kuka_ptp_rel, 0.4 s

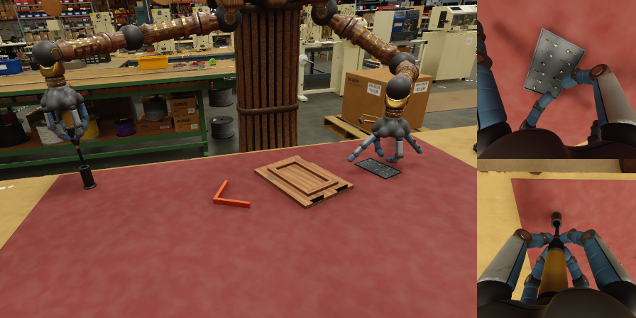R joints 88 83 -87 62 82 -89 -71, 498 -902 223, 0 0 -100, 71 71 0, 25, tips 0 -23 179, 23 0 178, 0 22 178, -22 0 179. L joints 54 58 -92 96 58 -91 41, 667 271 43, 0 0 -100, -100 3 0, 30, tips 0 25 163, 146 0 158, 0 -25 162, -146 0 157. Torso joints 359. Base. Camera 1594 -454 589, -89 13 -44, 17 98 -5

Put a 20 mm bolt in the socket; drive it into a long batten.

R: GRIP(10.0)
R: SET_thumb({thumb_x -1.0, thumb_y 0.0, thumb_z -0.1})
R: SET_index({index_x 0.0, index_y -1.0, index_z 0.0})
L: PTP_REL {A1 0.30, A2 -0.36, A3 -0.27, A4 -0.02, A5 -0.50, A6 0.37, A7 0.07}
L: GRIP(15.9)
L: SET_thumb({thumb_x 0.0, thumb_y -5.9, thumb_z 0.0})
L: SET_middle({middle_x 0.0, middle_y 5.8, middle_z 0.3})
